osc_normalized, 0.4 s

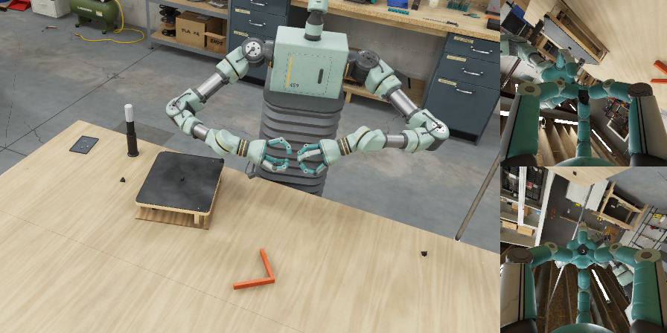R 433 -32 228, 5 99 -12, -99 7 14, 34, tips 0 -25 132, 21 13 133, -21 13 133. L 435 -2 226, 14 -89 -44, 32 46 -83, 15, tips 0 16 131, 14 -7 131, -13 -7 131. Base. Camera 1699 -101 1162, -79 -4 -61, -11 99 8

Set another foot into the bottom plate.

[-0.011, 0.163, 0.006, 0.019, -0.053, 0.005, 0.52, 0.000, 0.000, 0.000, 0.000, 0.000, 0.000, 0.000, 0.000, 0.000, 0.000, 0.002, 0.000, 0.000, 0.000, 0.000, 1.00, 0.000, 0.000, 0.000, 0.000, 0.000, 0.000, 0.000, 0.000, 0.000, 0.000, 0.000, 0.000]
